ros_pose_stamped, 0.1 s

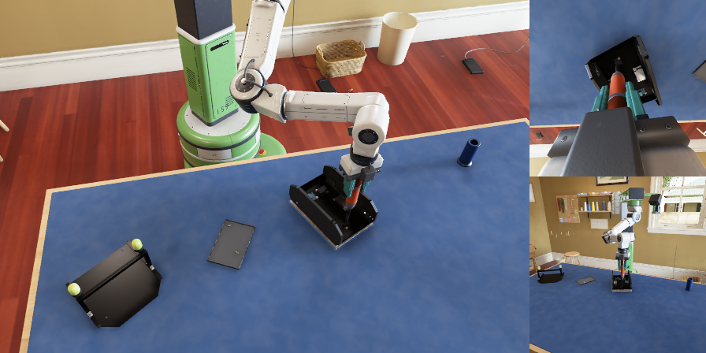R 843 -204 931, -1 0 -100, -37 -93 1, 30. Base. Camera 1223 -874 1819, -49 44 -75, 67 74 0
pose: {position: {x: 0.8432, y: -0.2038, z: 0.9313}, orientation: {x: 0.982, y: -0.188, z: -0.003, w: 0.002}}
gripper: {position: 0.0303}
base: {forward: 0.0000, left: 0.0000, turn_left: 0.000}

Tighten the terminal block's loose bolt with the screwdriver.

pose: {position: {x: 0.8427, y: -0.2035, z: 0.9286}, orientation: {x: 0.982, y: -0.189, z: -0.005, w: 0.002}}
gripper: {position: 0.0001}
